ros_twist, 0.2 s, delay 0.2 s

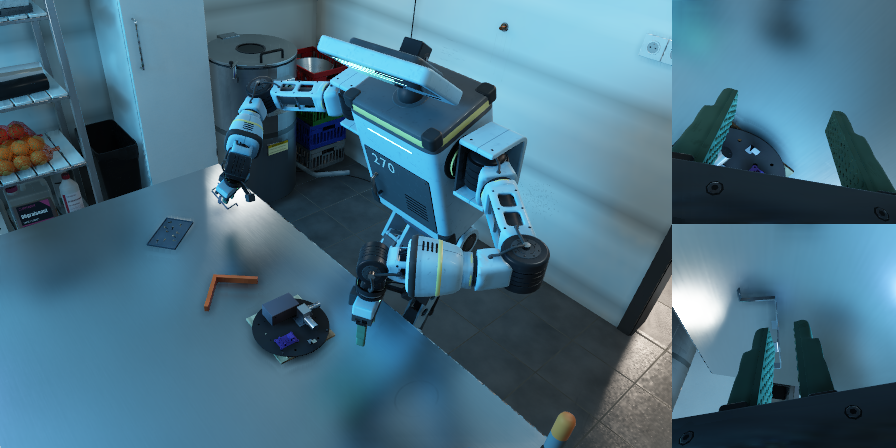R 410 -459 81, -6 -49 -87, 93 28 -23, 17. L 478 300 152, -1 0 -100, 86 50 -1, 69. Base. Camera 1128 898 1113, -53 -60 -60, -77 64 5

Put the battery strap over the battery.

right_twist: {linear: {x: -0.006, y: -0.010, z: -0.001}, angular: {x: -0.03, y: -0.05, z: -0.10}}
right_gripper: {position: 0.017}
left_twist: {linear: {x: 0.000, y: 0.000, z: 0.000}, angular: {x: 0.00, y: 0.00, z: 0.00}}
left_gripper: {position: 0.069}
cmd_vel: {linear: {x: 0.000, y: 0.000}, angular: {z: 0.00}}
